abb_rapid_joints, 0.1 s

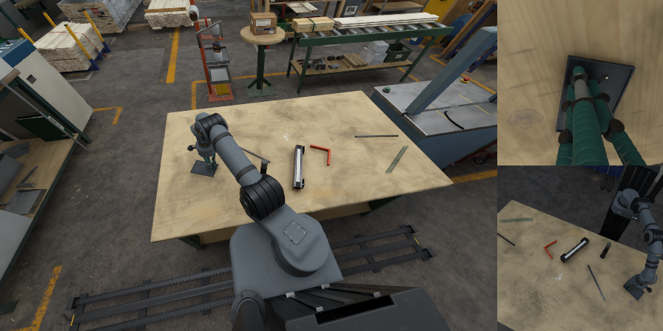R joints -33 9 76 61 -13 50 69, 622 275 17, -1 0 -100, -86 -52 1, 17. Torso joints 804. Base. Camera 10 156 867, 55 -10 -83, -18 -98 0
MoveAbsJ [-32.6,8.7,75.6,61.3,-13.0,50.3,69.1], vmax, fine, tool0;
g_MoveTo 17.2;
Set_torso [804.4];
Set_base [0.0,0.0,0.0];

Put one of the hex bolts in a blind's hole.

MoveAbsJ [-32.6,8.6,75.8,61.1,-13.0,50.2,69.1], vmax, fine, tool0;
